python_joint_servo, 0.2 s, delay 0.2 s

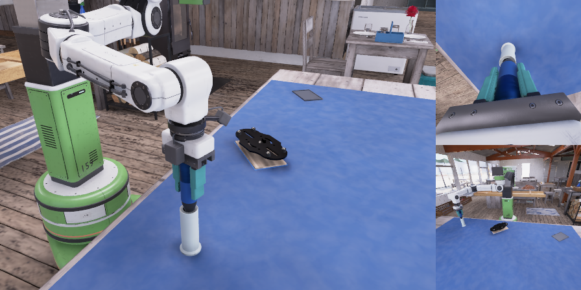R joints 84 91 -98 71 -87 83 -90, 727 -415 163, -1 1 -100, 97 -24 -1, 34. Torso joints 387. Base. Camera 1021 -912 557, -37 81 -46, 91 42 0
arm.servo_j([1.469, 1.581, -1.704, 1.235, -1.514, 1.451, -1.562])
arm.gripper.move(0.034)
torso.move(0.387)
base.move(0.000, 0.000, 0.000)

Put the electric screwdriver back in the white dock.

arm.servo_j([1.470, 1.574, -1.711, 1.240, -1.524, 1.437, -1.557])
arm.gripper.move(0.000)
